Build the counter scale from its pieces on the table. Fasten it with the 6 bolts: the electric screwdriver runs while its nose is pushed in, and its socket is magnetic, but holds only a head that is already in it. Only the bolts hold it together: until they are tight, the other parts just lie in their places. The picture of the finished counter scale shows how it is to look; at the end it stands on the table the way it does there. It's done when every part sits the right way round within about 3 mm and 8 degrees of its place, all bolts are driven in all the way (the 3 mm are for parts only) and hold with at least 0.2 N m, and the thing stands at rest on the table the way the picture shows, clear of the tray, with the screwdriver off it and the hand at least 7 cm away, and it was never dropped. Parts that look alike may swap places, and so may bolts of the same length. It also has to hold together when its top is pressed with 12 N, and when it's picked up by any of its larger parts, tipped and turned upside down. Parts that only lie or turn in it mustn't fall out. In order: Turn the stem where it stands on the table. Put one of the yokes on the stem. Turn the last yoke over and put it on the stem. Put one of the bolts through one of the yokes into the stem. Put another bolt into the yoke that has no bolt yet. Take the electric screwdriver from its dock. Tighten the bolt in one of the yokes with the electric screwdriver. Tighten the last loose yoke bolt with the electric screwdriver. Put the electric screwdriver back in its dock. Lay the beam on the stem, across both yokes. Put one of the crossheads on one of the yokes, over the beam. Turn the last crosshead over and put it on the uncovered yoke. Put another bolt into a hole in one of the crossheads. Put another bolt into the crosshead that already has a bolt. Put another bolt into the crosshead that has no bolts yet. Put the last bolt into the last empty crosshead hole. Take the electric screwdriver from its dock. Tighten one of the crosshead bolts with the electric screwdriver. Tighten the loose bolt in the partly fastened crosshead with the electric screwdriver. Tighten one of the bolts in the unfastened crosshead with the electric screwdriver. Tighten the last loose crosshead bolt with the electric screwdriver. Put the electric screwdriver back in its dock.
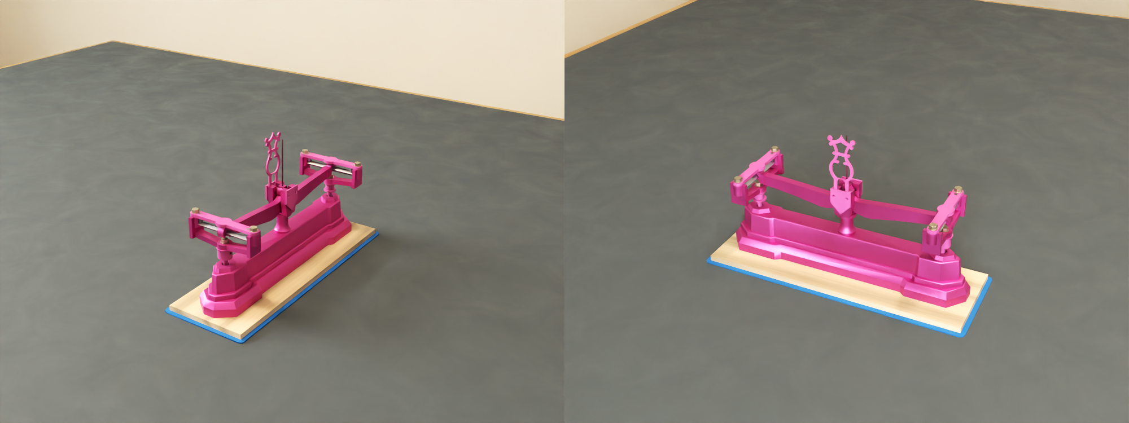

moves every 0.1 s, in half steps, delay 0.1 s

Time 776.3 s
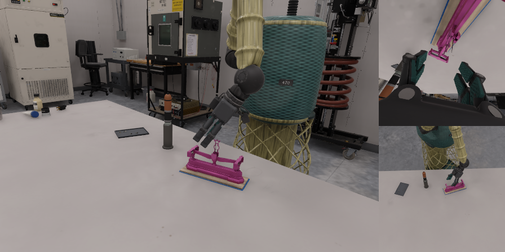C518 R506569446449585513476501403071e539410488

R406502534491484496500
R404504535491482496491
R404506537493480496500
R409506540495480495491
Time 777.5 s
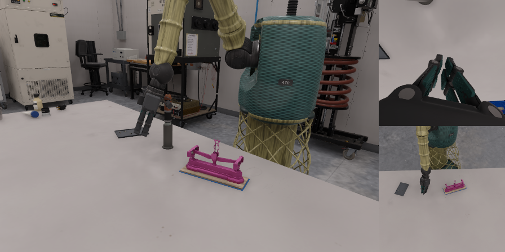C518 R449578478472595489520494402011e499410508

R447518577507486478500e513532445
R453518584509488477500
R456518587509490477500
R459520591508492475500
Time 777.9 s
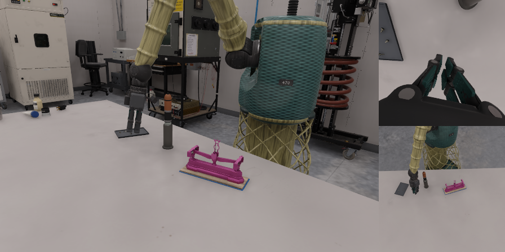C518 R438583497490599492528495404011e497418499

R463518592509492477500
R470516592509494479500
R472516594510496481500
R473518596510496483500
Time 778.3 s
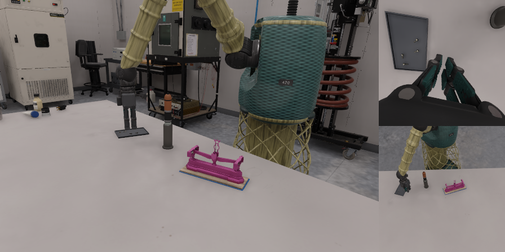C518 R430586517507600498532496405011e486426499

R474522591509496485500
R473524581508498490500e447538518
R479524563509498494500
R488522542505498497500
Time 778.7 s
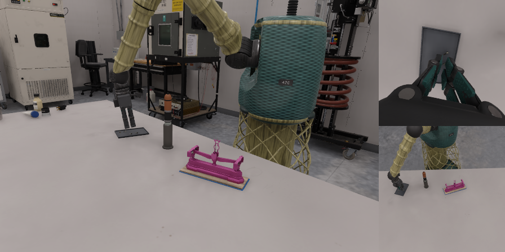C518 R424592535516599505534499406011e475435502

R498518523504498499500
R501512510
R500506502
hold
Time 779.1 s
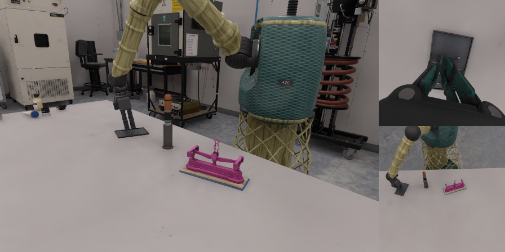C518 R424595538517598506535500406011e472438503

hold
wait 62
R502500500500502500500
R500502500
R500506500500502500500
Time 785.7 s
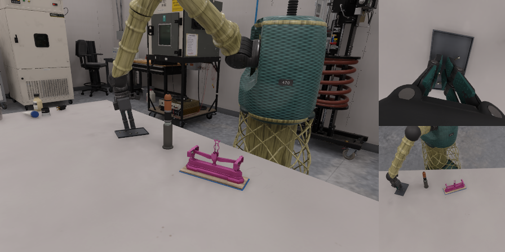C518 R424595538517598506534500406011e472438502

R502508500
R502508500500502500500
R502508500
R502506501
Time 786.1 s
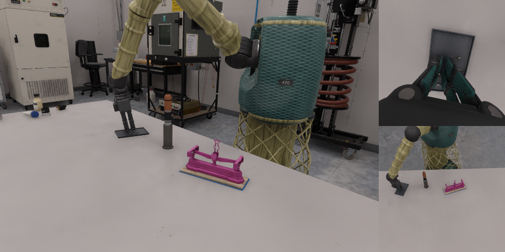C518 R424597538517598506533500406011e471439502

hold
R502500500
R502500500500500500495
R502500500500500500495
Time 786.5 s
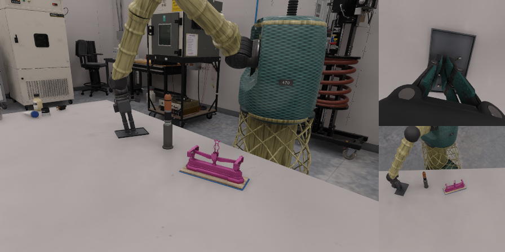C518 R424598538517598506533500406011e470439503

R500500500500500500495
hold
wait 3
R502498500
R502496500
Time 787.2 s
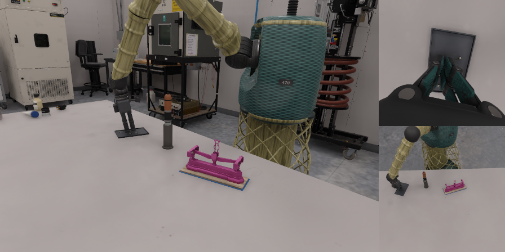C518 R424598538517598506533500406007e471439503

R502490500
R502484501
R502484501
R500488500
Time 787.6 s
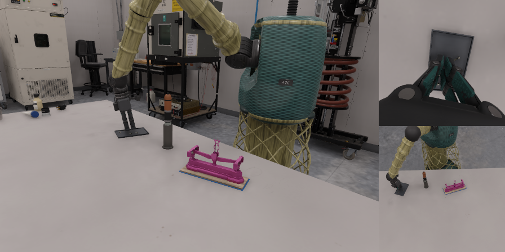C518 R424595538517598506533500406007e472438502

R500494500
hold
hold
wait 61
R504494493
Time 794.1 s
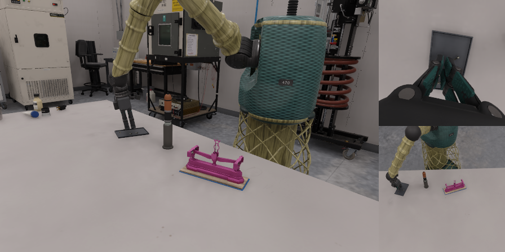C518 R424595538517598506533500406007e472437502

R508490483501498498500
R516482467504496493500
R527474450508494490500
R537470433512490489500
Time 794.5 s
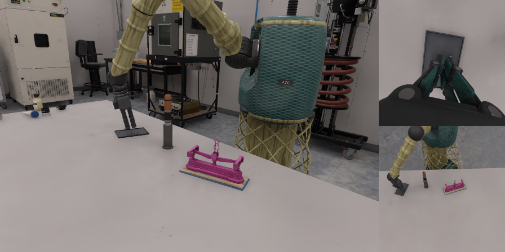C518 R427591531521597510535501406007e479438494

R544470423515484486500
R548472420520480482500
R547476418524478481500
R549478417526476481500
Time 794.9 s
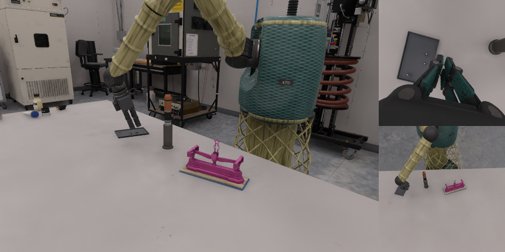C518 R437585514529592527549510413007e499444475

R551480417528472479500
R554482418531470478500
R552482421533470477500e578554443
R555482422533468477500
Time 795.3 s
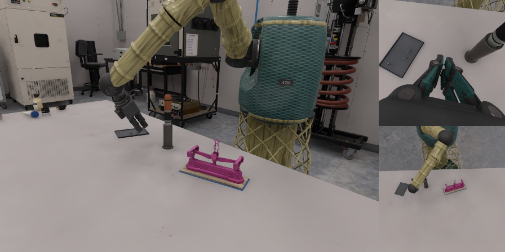C518 R449581496534577554569519430007e519455461

R557480422533466477500
R561482423533464477500
R561482423533462477500
R561484425535462477500
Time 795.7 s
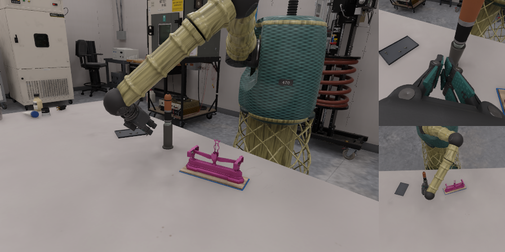C518 R462576479526555580588521458007e537466452

R562484427535462477500
R562482429533462477500
R565478432532462480500
R568478433531458482500e573518494
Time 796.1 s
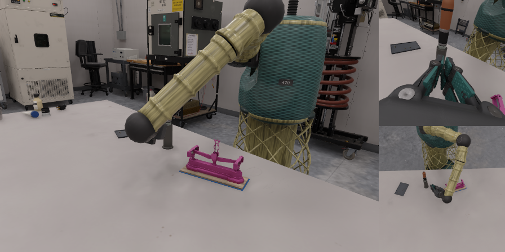C518 R476572463506529595599513490007e554476448

R568478433529456484500e546492503
R567482431528454489500e529476507
R566486434525452494500e534478506
R563494441520452497500e543484506
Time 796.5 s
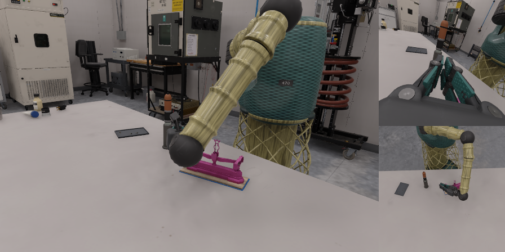C518 R491569448473510596596503527007e564473449

R556502453515454500500e537488507
R539510467509464504500e517490504
R524516480503476503500e510500499
R512516491500488502500
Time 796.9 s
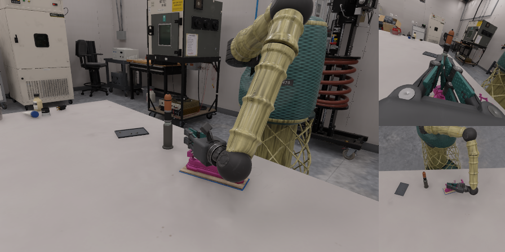C518 R500570440447502585585502553007e570471449

R506512499
R502504500
hold
hold
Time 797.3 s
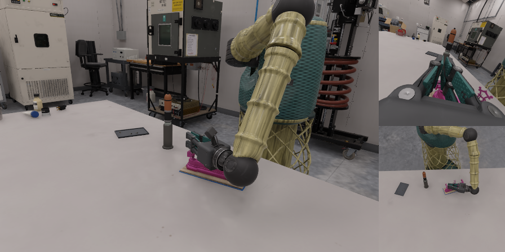C518 R501572440446502584584502554007e571473449

hold
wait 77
R500502502
R500504502
R498506500500498500500
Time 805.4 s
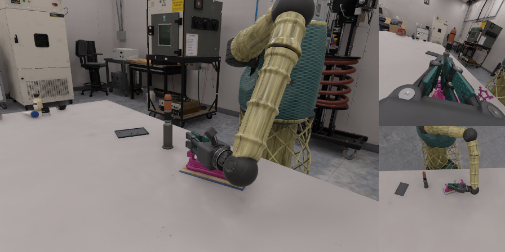C518 R501573440446502584584502554007e571473449

R498508500
R500508502
hold
R502502500500500502500
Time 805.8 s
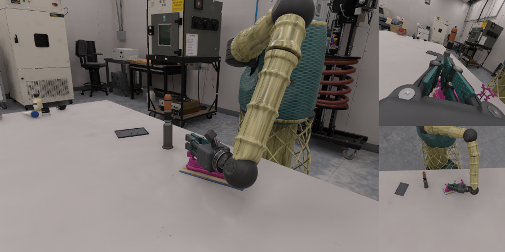C518 R501574440445502584584502555007e571474449

R502502500
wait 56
R500500500
hold
R500502500
hold
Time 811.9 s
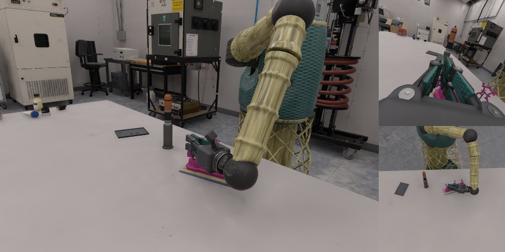C518 R501575440445501584584502555007e571475449

R500502502
R500504502
hold
R502502500
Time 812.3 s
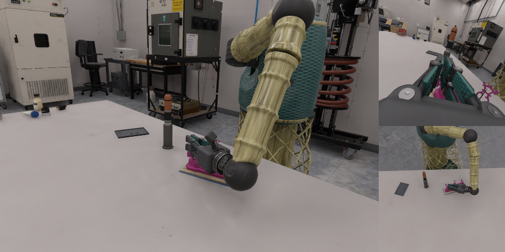C518 R501575440445501584584502555007e571476449

R502502500
R500504500
R500504500
R500504500
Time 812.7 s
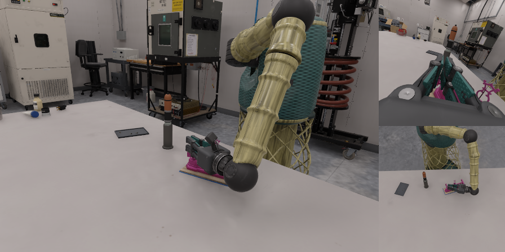C518 R501576440445501584584502555007e571476448

hold
hold
hold
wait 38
R499500502500500500508
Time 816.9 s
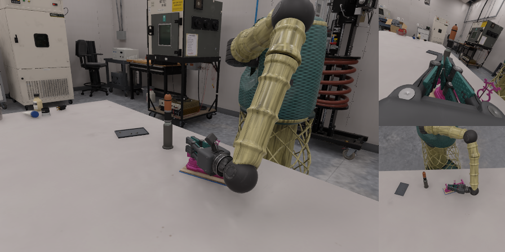C518 R501576440445501584584502555007e571477448

hold
R500500500
hold
hold
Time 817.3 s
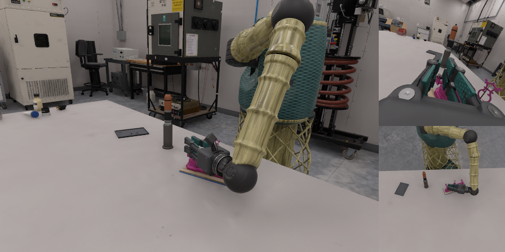C518 R501577440445501584584502555015e571477448

R502498500
hold
R503496495
R506494490e496496501
R509490487
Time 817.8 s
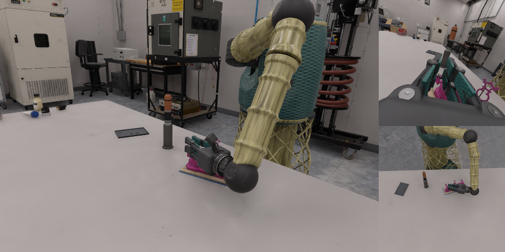C518 R502576439445501584584502555015e571476448

R509488485
R509488485
R508490490
hold
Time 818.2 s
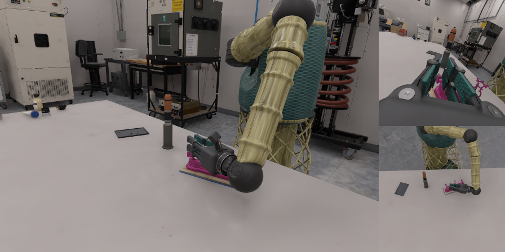C518 R504573436445501584584502555015e571475449

hold
R500500500
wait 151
R497496505501504498500
R492490510501508496500
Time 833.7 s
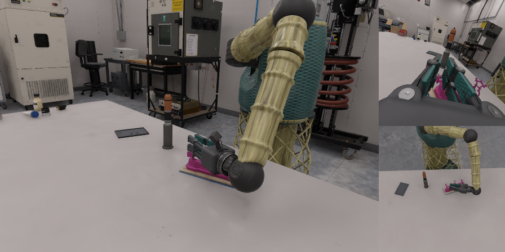C518 R504573436446501584584501554015e571475449

R479484522500516492500
R464476538499524488500
R449476550494530485500e416454511
R439484559489532480500
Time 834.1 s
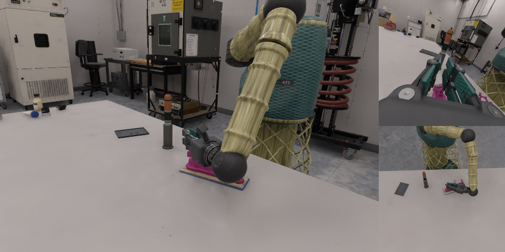C518 R496569444461506592592495539015e559468450

R432492567482528480500
R435500568475522482500e408436529
R437506570471518485500
R436510572469514485495e412432545
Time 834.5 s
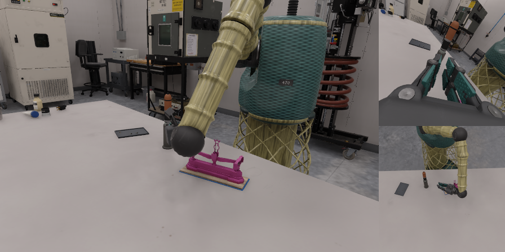C518 R482569459480526594596486524015e539455456

R434514572466510486500
R435518568464508487500
R439520567464506488500e416440560
R439520569466506490500
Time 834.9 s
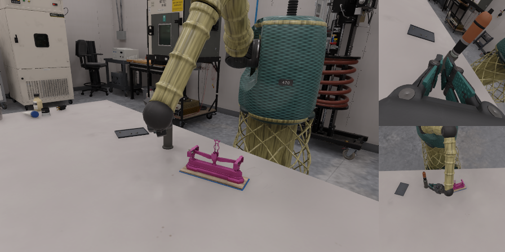C518 R467573474491551585596482522009e520441468

R436520572466504490500e411444574
R436520574465502490500
R439518575465502490500
R440518571467500492500e415460590
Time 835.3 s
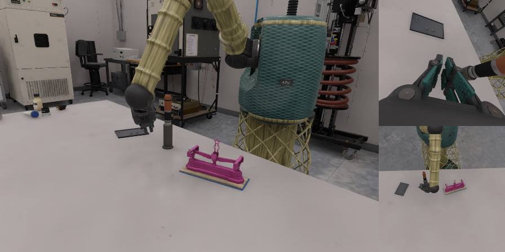C518 R453578491498572569595480524009e500430484

R439518569469500493500
R437518570469500493500
R435518568469498493500e417478606
R437518570470496495500
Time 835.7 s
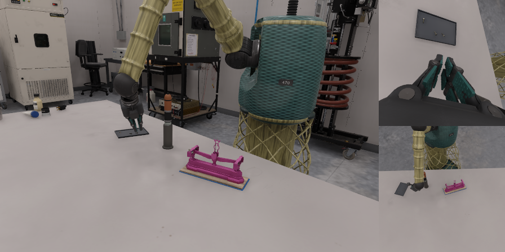C518 R438582506503586551594480529009e481425506

R438520571472496497500e429490609
R440518571475496500500
R440516571476494502500e446496603
R440516571476492504500
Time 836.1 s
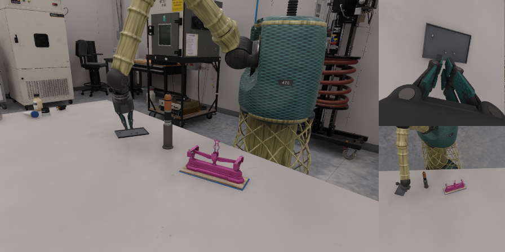C518 R424587521503595532592485536009e466423530

R443520568479490507500
R450524562482490511500e471508565
R461522549486492512500
R474518535492494510500
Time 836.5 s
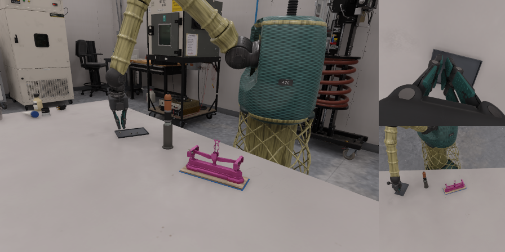C518 R413592535496598518590496543009e458425546

R486512520496496507500
R496510507
R500504502
hold
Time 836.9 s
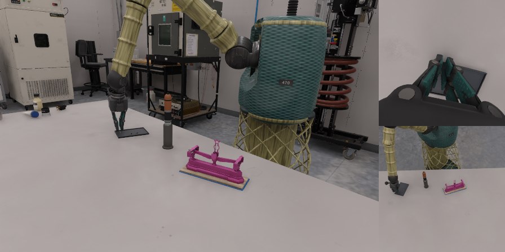C518 R411595538492598516589500545009e457427546

hold
R501498498
hold
hold
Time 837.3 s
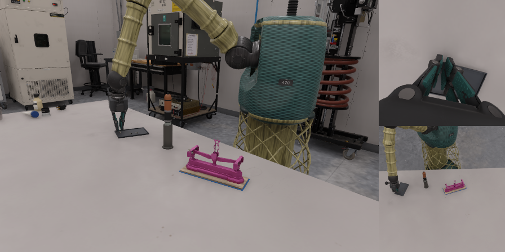C518 R411595537492598516589500545009e457426546

hold
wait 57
R502502501
R502504501
R500508500500498500500
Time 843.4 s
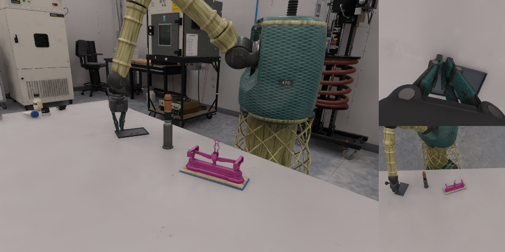C518 R411595537492598516589500545009e457427545

R500510500500496500500
R502510500
R502508500
R502504500
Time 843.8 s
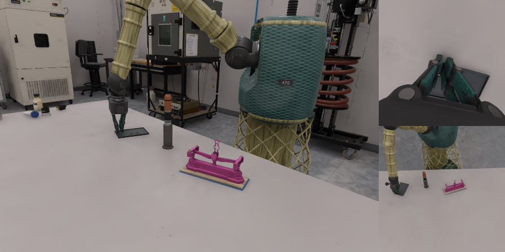C518 R411598537492598516589500546009e456429544

R502502500
hold
R502502500500500500495
R502502501500500500495
R502502501500500500495
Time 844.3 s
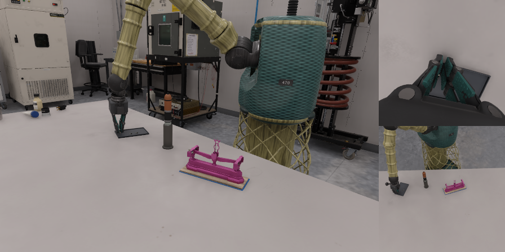C518 R411598537492598516589500546007e456429544

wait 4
R502500500
R502498500
R500492500
R500486500e503490514
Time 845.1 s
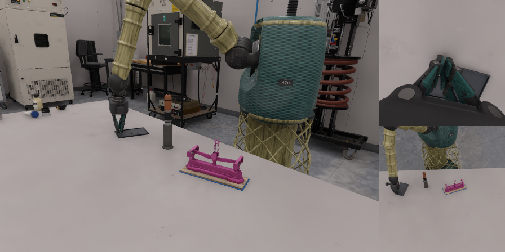C518 R411597537492598516589500546006e456428544

R502484500
R502486501
hold
hold
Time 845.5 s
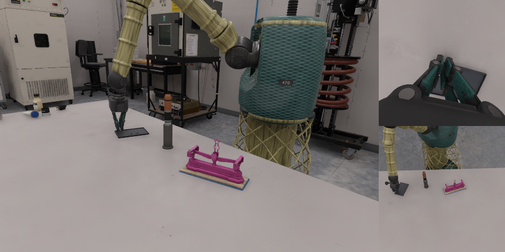C518 R411595537492598516589500546006e457426546

hold
hold
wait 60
Re502500491
Re508498473
